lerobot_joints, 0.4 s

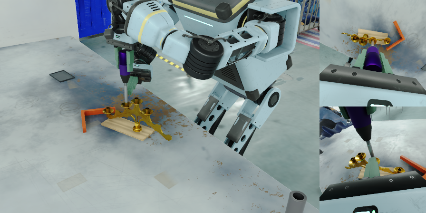R joints 68 30 -65 128 6 -55 45, 485 23 896, 69 63 -34, 67 -74 0, 0. L joints 116 15 -67 90 85 -113 -87, 511 47 1003, 0 0 -100, 34 -94 0, 36. Torso joints 375. Base. Camera 1000 1012 1442, -48 -73 -48, -84 54 1
{"right_j1.pos": 68.3, "right_j2.pos": 30.0, "right_j3.pos": -64.7, "right_j4.pos": 127.8, "right_j5.pos": 6.3, "right_j6.pos": -55.0, "right_j7.pos": 45.1, "right_grip.pos": 0, "left_j1.pos": 115.6, "left_j2.pos": 14.9, "left_j3.pos": -66.6, "left_j4.pos": 89.6, "left_j5.pos": 85.4, "left_j6.pos": -112.6, "left_j7.pos": -86.8, "left_grip.pos": 33, "t1.pos": 374.9, "forward.pos": 0.0, "left.pos": 0.0, "turn_left.pos": 0.0}

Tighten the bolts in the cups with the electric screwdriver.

{"right_j1.pos": 68.3, "right_j2.pos": 30.0, "right_j3.pos": -64.8, "right_j4.pos": 127.8, "right_j5.pos": 6.3, "right_j6.pos": -55.0, "right_j7.pos": 45.1, "right_grip.pos": 0, "left_j1.pos": 115.5, "left_j2.pos": 14.9, "left_j3.pos": -66.6, "left_j4.pos": 89.6, "left_j5.pos": 85.3, "left_j6.pos": -112.5, "left_j7.pos": -86.7, "left_grip.pos": 0, "t1.pos": 374.8, "forward.pos": 0.0, "left.pos": 0.0, "turn_left.pos": 0.0}
